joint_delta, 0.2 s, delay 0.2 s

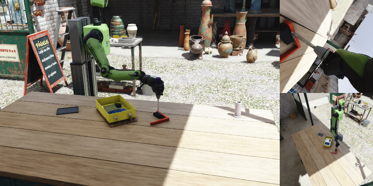R joints 38 35 57 -24 -64, 700 -600 944, 39 -91 -14, 90 41 -14, 0, tips 37 65 102, 20 34 72, 6 34 72, -9 30 67. Torso joints 638. Base. Camera 1036 -2217 1590, -26 89 -37, 96 27 -3

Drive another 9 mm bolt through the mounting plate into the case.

R500503521475507500t497509494i501511482m499508484r499510483 B500500500
